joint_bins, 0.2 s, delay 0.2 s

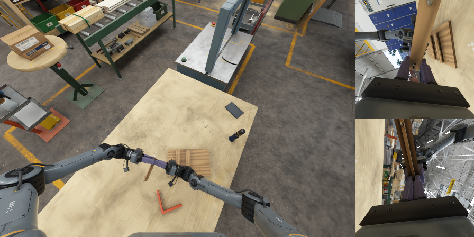R joints 10 17 -78 70 15 45 88, 299 131 162, 32 92 23, -46 -6 89, 6. L joints 45 53 -100 84 -20 57 82, 307 153 168, -22 -96 -20, 46 8 -88, 28. Torso joints 579. Base. Head 0 64. Camera 222 0 931, 44 0 -90, 0 -100 0

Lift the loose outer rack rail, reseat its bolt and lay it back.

128 128 128 128 128 128 128 18 128 128 128 128 128 128 128 0 128 128 128 128 128 128
